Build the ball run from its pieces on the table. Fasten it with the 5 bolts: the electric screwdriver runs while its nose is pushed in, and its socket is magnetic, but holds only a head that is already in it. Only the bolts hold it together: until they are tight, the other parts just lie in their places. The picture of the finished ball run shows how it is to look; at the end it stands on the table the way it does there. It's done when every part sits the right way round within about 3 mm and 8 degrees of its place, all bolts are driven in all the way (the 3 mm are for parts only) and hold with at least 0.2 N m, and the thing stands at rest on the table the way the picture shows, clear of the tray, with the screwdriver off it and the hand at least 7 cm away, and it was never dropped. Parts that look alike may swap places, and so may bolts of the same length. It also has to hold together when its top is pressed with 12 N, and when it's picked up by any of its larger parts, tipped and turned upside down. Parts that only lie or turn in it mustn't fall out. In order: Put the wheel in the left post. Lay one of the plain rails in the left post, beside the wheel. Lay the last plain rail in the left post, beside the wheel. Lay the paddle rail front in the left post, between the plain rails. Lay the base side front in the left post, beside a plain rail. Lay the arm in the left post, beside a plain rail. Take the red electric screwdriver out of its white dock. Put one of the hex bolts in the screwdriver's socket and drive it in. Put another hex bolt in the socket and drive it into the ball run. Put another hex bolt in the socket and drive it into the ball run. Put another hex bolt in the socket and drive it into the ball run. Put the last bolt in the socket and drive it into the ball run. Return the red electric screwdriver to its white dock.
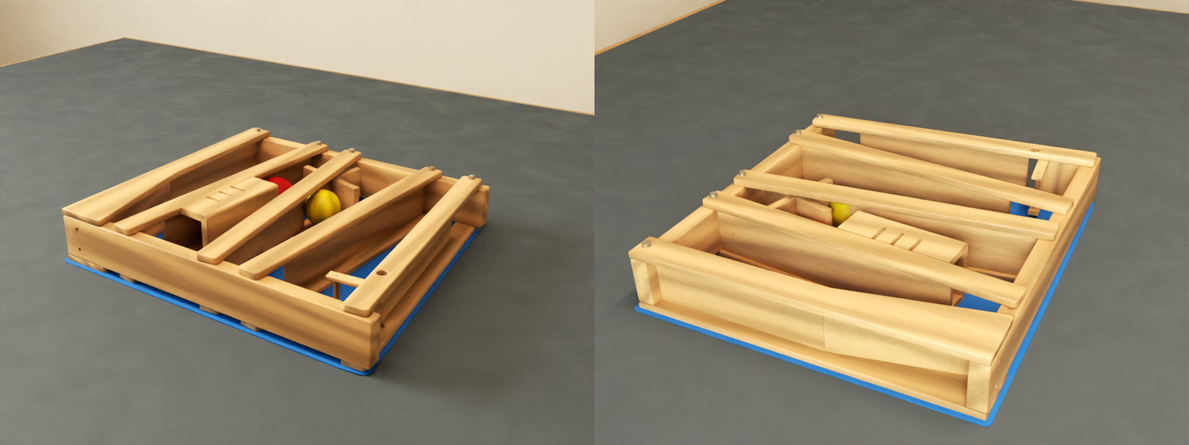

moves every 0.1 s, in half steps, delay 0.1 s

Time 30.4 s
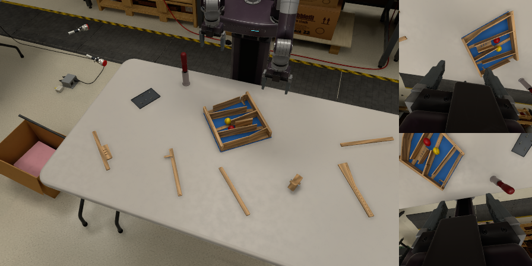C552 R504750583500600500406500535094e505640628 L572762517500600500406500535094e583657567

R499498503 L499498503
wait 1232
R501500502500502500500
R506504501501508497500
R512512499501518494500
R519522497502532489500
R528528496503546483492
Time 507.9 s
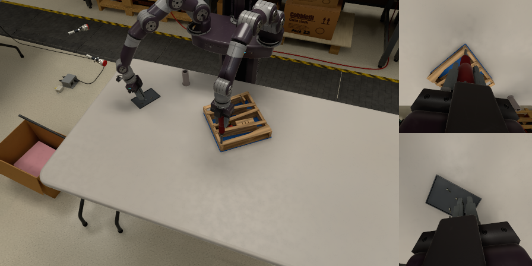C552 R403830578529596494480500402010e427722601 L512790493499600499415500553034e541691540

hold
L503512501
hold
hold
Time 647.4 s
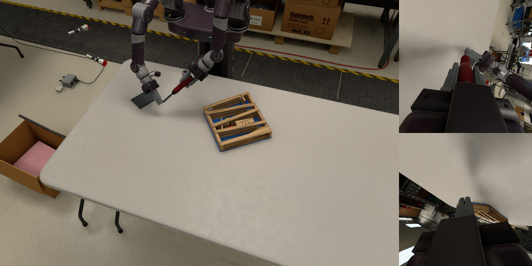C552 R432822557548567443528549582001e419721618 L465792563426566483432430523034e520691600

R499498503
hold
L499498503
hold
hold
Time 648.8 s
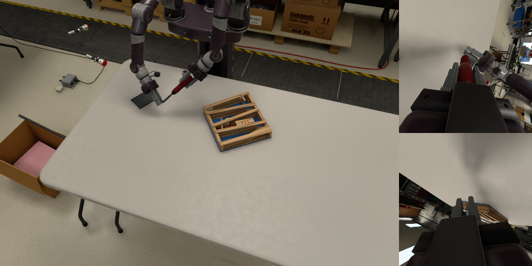C552 R432822557549567443528549582012e418722618 L465792563427566483432430523034e520691600

hold
hold
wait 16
R500494507 L507494503
R496490515503498501500 L508488504501502502500
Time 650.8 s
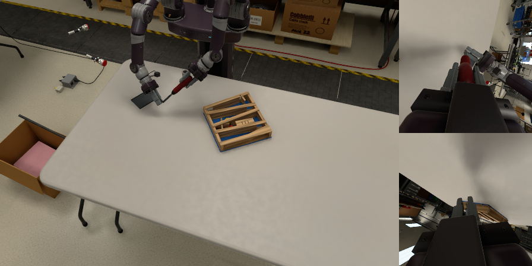C552 R432822558549567443528549582012e418721618 L465792563427566483432430523034e520691601

R492494532510496501500 L509484511504508499500
R489502548519494504500 L511480517507514493500
R481514568532494508500 L515476519512522485500
R472524584544494512503 L524478518516528477500
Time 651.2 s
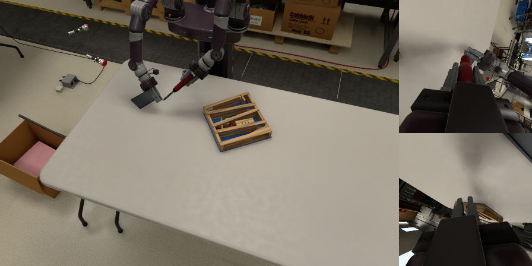C552 R429822566549573452525541588012e416717620 L467789566429570493431432525034e521686600

R457532591550496522500 L535482506514528467500
R438534587550498532497 L547486488509526456500
R420528578544504538500 L560488467503520450500
R409520565536508543500 L567490448494512448500
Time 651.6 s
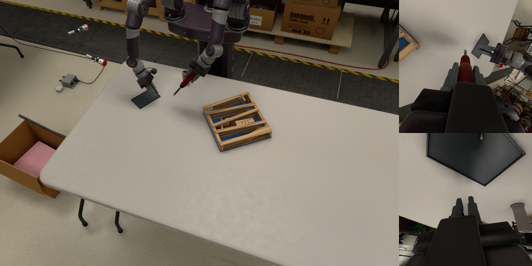C552 R420828582538590479519515597012e413713619 L474786567448585512422447533034e520682598

R410510548527508544500 L567486434487506451500
R420504534519508540500 L563482425481500457500
R442500522513508530500 L553482431479498466500
R466498511507504522500 L540484445482498473500
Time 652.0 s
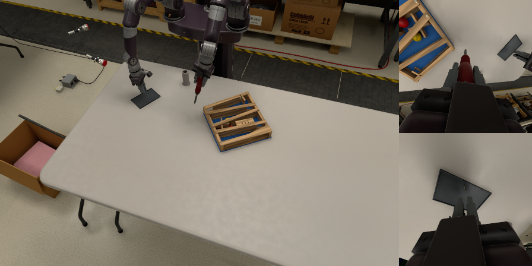C552 R400831594507600498524500597010e411709618 L489783551486599506410485541034e519681596

R483498504503502512500 L526486463488498482500
R494498502 L517490479492498488500
L508492490
R498498501 L502494496497500499500
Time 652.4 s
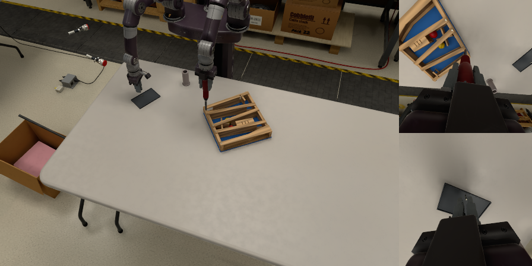C552 R396831594500600500525500597010e411709617 L494781544498600498408499540034e518681596

L502496499
hold
hold
hold
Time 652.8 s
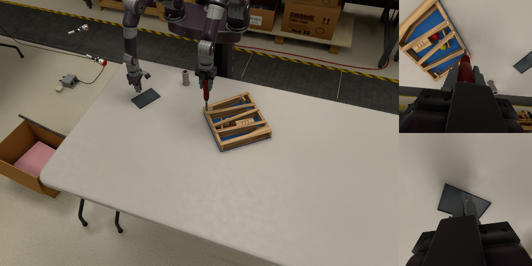C552 R396831594500600500525500597010e411709617 L495781543498600497408499540034e518681596

hold
hold
hold
hold
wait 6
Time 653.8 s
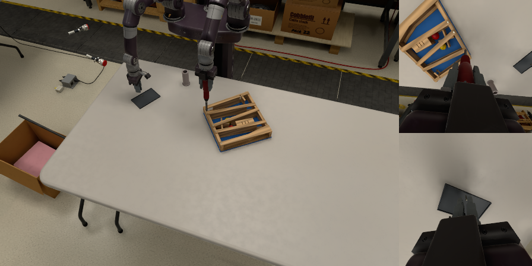C552 R396831594500600500525500597010e411709617 L494781543498600497408499540034e518681596

hold
hold
hold
hold
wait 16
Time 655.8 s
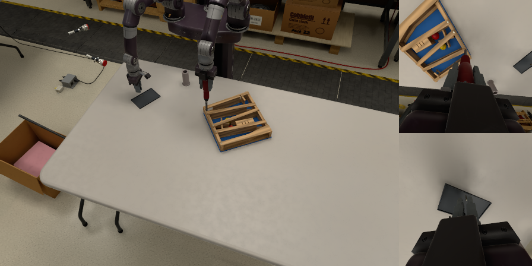C552 R396831594500600500525500597010e411709617 L494781543498600497408499540034e518681596

hold
hold
hold
hold
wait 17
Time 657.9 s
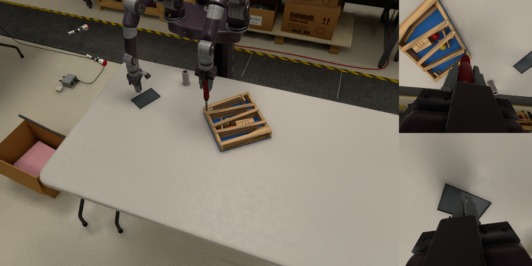C552 R396831594500600500525500597010e411709617 L494781543498600497408499540034e518681596

hold
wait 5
L505500504
L507506507
L507508510
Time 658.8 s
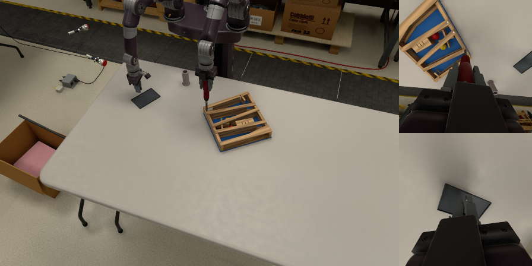C552 R396831594500600500525500597010e411709617 L495782543498600497408499540034e518681596

L506508508
L503504505
L502500503502500499500
L502498503
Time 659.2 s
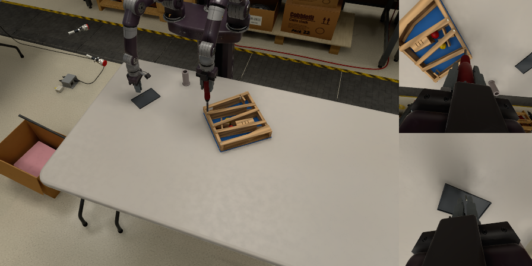C552 R396831594500600500525500597010e411709617 L496784545498600497408499540034e518682595

hold
hold
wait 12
L500496500
L497498499
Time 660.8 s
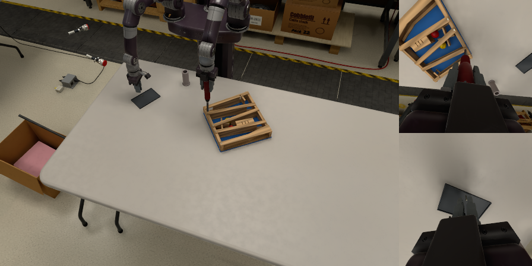C552 R396831594500600500525500597010e411709617 L496784545498600498408499540034e518682595

hold
L501500502
L501502502
L501504502498500501500
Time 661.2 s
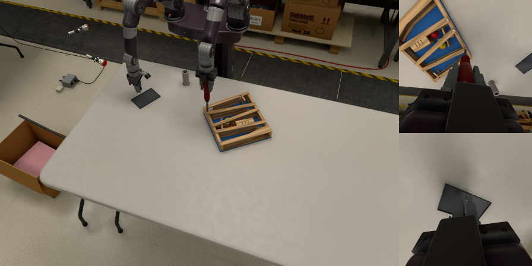C552 R396831594500600500525500597010e411709617 L495785544498600498408500540034e518682595

hold
L501498502
hold
hold
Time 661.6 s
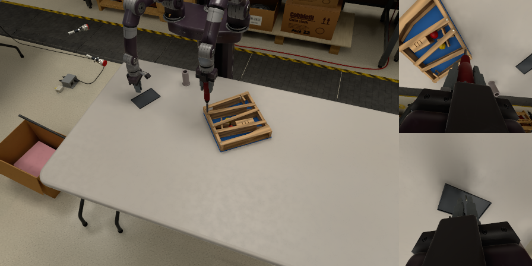C552 R396831594500600500525500597010e411709617 L495786544498600497408499540034e518683595

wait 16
L504496502
L504498502
L504500502
L504502502499500498500
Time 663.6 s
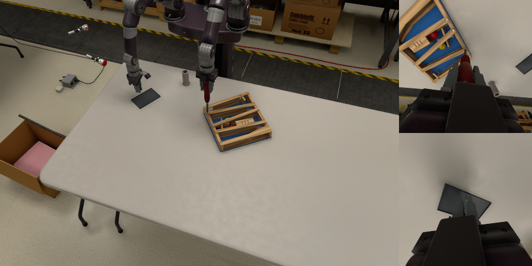C552 R396831594500600500525500597010e411709617 L495786545498600497408499540034e518683594

L503502501
hold
hold
hold
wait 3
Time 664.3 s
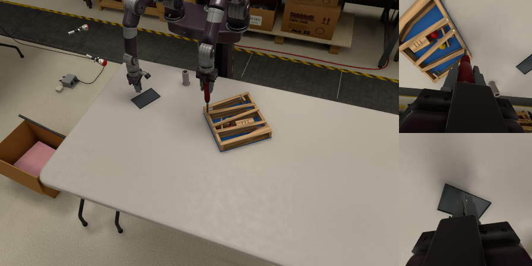C552 R396831594500600500525500597010e411709617 L495786545498600497408499540034e518683594

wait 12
L501504502
L501508502
L503508501
L503506501
L503508501
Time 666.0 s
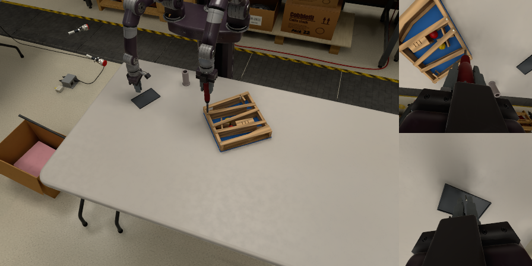C552 R396831594500600500525500597010e411709617 L495787545498600498408499540034e517683594

hold
L503508501
hold
L503508501
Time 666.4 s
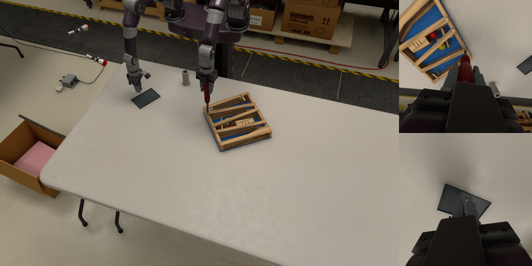C552 R396831594500600500525500597010e411709617 L495787545498600498408499540034e517684594

L503510501
hold
hold
hold
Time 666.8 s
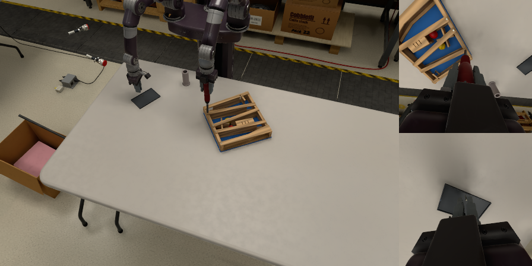C552 R396831594500600500525500597010e411709617 L495788545498600498408499540034e517684593

L504510502
hold
hold
L503510501
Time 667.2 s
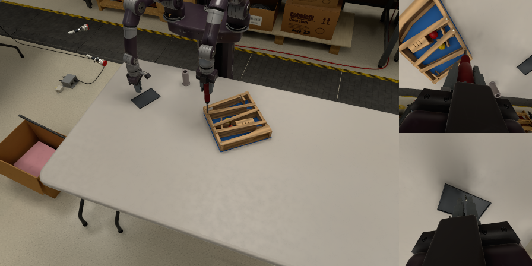C552 R396831594500600500525500597010e411709617 L495788545498600497408499540034e517684593

hold
hold
hold
L504510502
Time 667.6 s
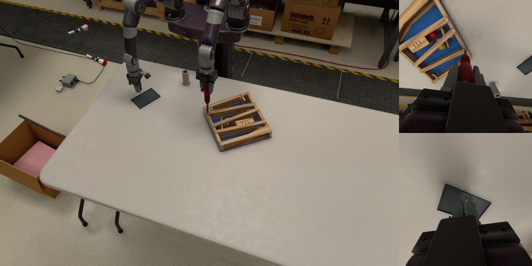C552 R396831594500600500525500597010e411709617 L495788545498600498408499540034e517684593

hold
L503510501
L503510501
hold
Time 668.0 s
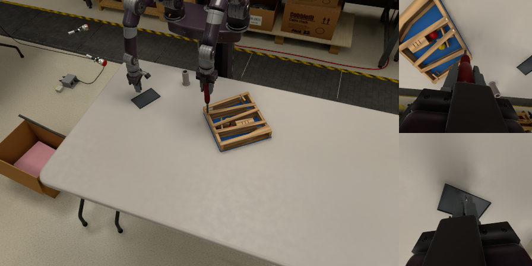C552 R396831594500600500525500597010e411709617 L495788544498600498408499540034e517684593

hold
L504510502
hold
L503510501
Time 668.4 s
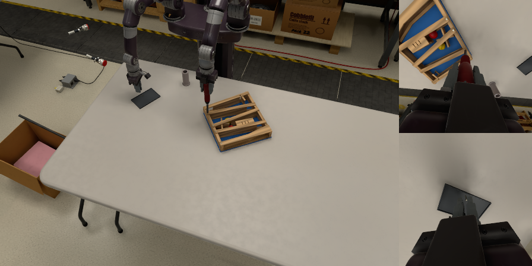C552 R396831594500600500525500597010e411709617 L495788545498600497408499540034e517684593

L503510501
hold
hold
L504512502
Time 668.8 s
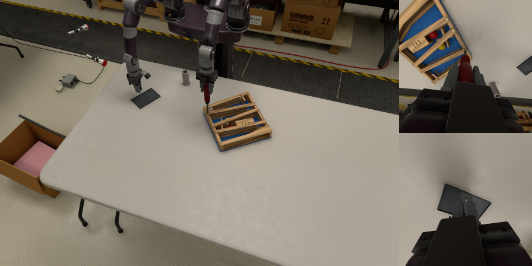C552 R396831594500600500525500597010e411709617 L495788544498600498408499540034e517684593

hold
hold
L503510501
hold
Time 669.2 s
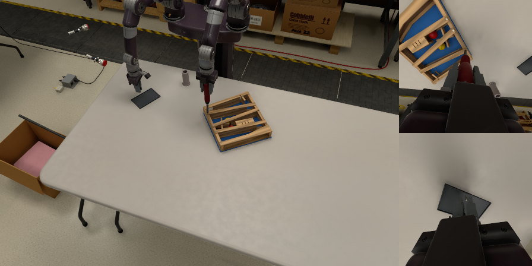C552 R396831594500600500525500597010e411709617 L495788545498600498408499540034e517684593

hold
L504510502
hold
hold
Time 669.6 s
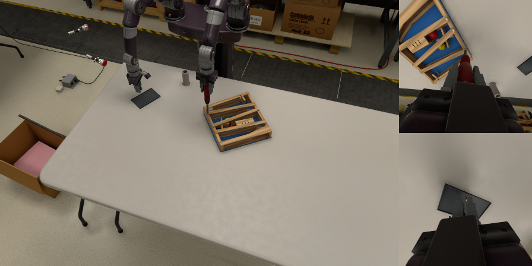C552 R396831594500600500525500597010e411709617 L495789545498600498408499540034e517684593

hold
hold
hold
Le501514502
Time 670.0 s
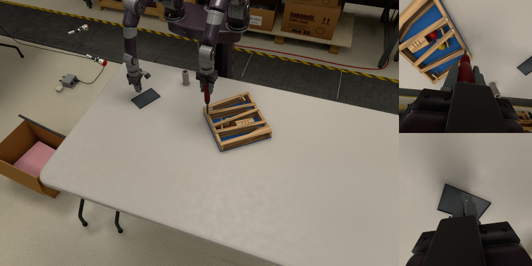C552 R396831594500600500525500597010e411709617 L495789545498600497408499540034e517684593

hold
hold
hold
hold
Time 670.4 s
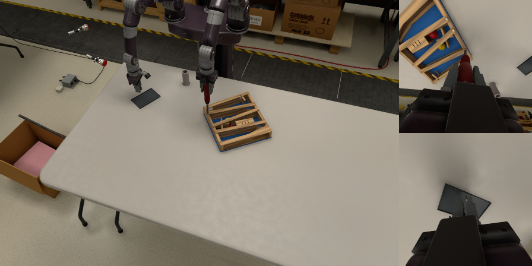C552 R396831594500600500525500597010e412710618 L495789545498600497408499540034e517685594

hold
hold
hold
hold
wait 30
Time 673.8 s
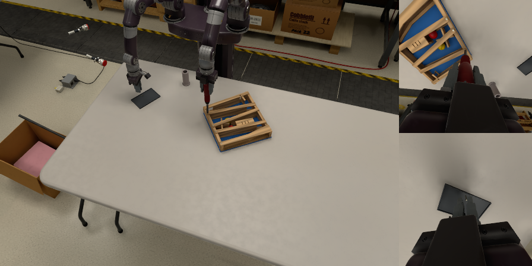C552 R396831594500600500525500597010e412710618 L495789544498600498408499540034e517685594

hold
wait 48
R506502501
R512508499 L503506501
R519518497 L503502501
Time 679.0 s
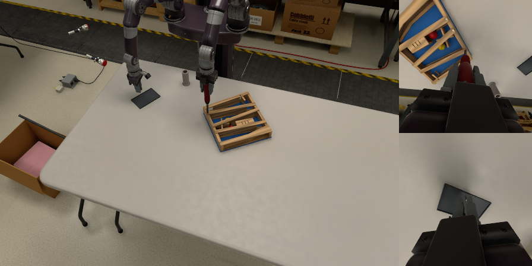C552 R397832594500600500525500597010e412710617 L495788545498600497408499540034e517685594

R529530493 L501498502
R529534493 L502496503
R521530496 L503494501
R512522499 L503488501
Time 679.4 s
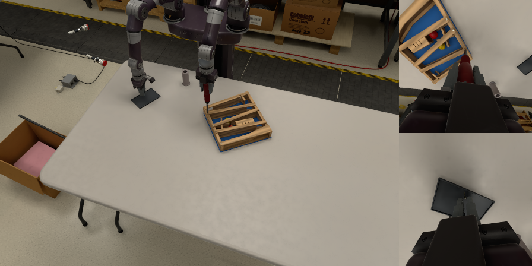C552 R402838593500600500525500597010e414715614 L495788545498600497408500540034e517685594

R506510501 L503480501
R502504503 L501468502
L501464504
R501500502 L501466502
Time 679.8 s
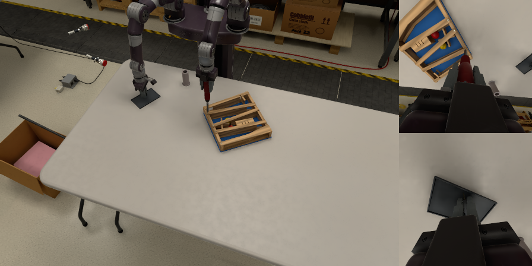C552 R403841593500600500525500597010e414718613 L495782544499600497408500540034e518682597

L501474502
R500500500 L500482500
hold
L501496502
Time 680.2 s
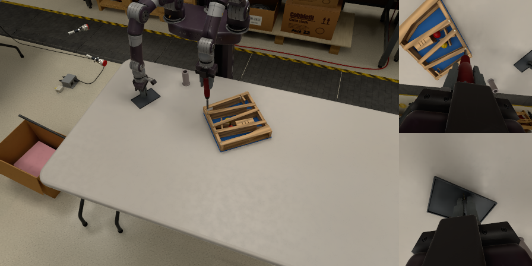C552 R403841593500600500525500597010e414718613 L495779544499600497408500540034e519681598

R501500502
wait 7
R501500502500500500497
hold
hold
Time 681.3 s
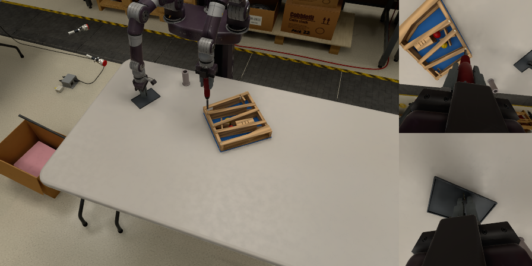C552 R403841593500600500525500597007e414718613 L495779544499600497408500540034e519681598

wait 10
R501496502
R503492501
R508490494
R516488487
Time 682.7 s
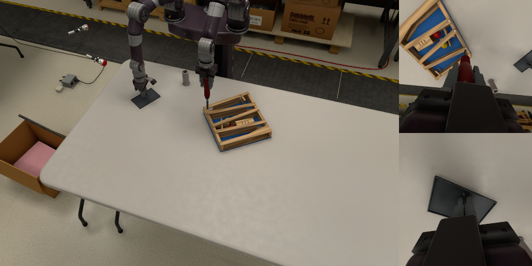C552 R403840592500600500525500597007e415717613 L495779544499600497408500540034e519681598

R517494486
R517502486
R512506489
R505504497
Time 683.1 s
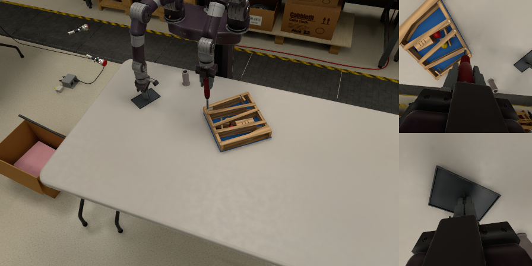C552 R406840589500600500525500597007e417717612 L496779544499600497408500540034e519681598

R501502502
R501500502500500500506
hold
hold
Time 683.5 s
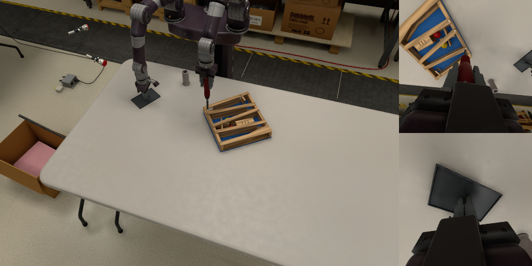C552 R407841589500600500525500597013e418718611 L495779544499600497408500540034e519681598

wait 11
R501494502
R499490503
R499482503
R497474502
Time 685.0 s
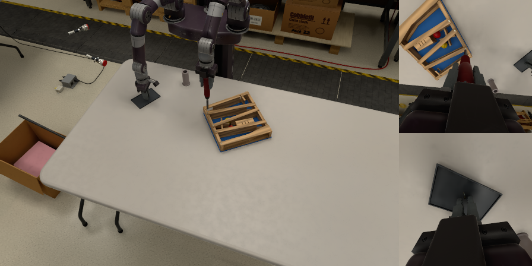C552 R407840589500600500525500597013e418716612 L495779544499600497408500540034e519681598

R489470505
R483468507
R478470507
R478476507500500500497
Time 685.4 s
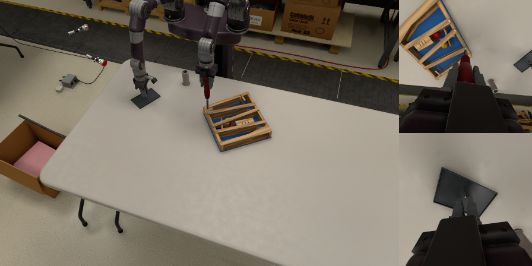C552 R404834589500600500525500597013e417712614 L496779544499600497408500540034e519681598

R481486508500500500506
R486492504
R492496503
R497498502
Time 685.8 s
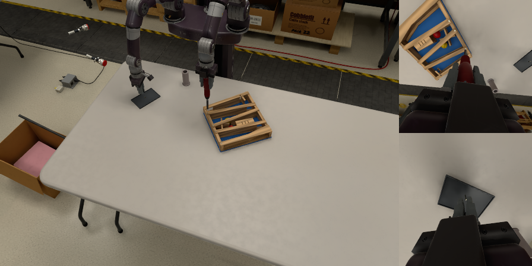C552 R400831591500600500525500597009e415710616 L495779544499600497408500540034e519681598

hold
hold
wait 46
R499500503
R499508503
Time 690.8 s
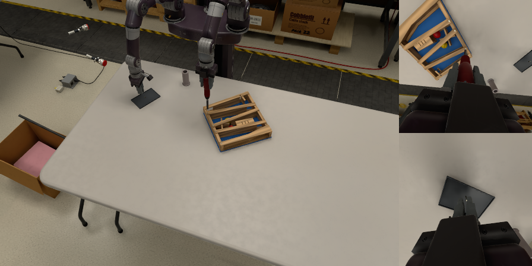C552 R399831591500600500525500597009e414710616 L495779544499600497408500540034e519681598

R501520502500498500500
R501532502500496500500
R500534500
R501530502498498501500
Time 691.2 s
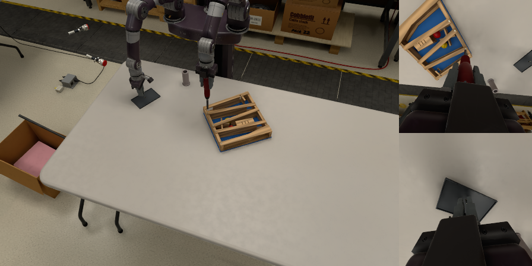C552 R399837591500600501524499597009e413716614 L495779544499600497408500540034e519681598

R501522502
R503512501
hold
R501500502
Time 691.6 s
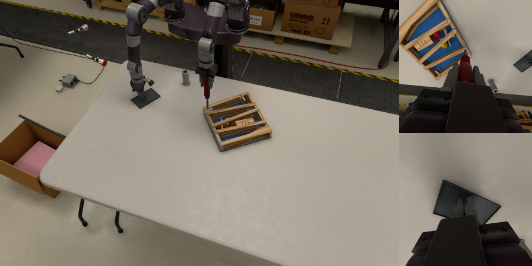C552 R400841591500600500523500597009e413719613 L495779544499600497408500540034e519681598

hold
R501500502
R501500502
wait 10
R501500502500500500497
hold
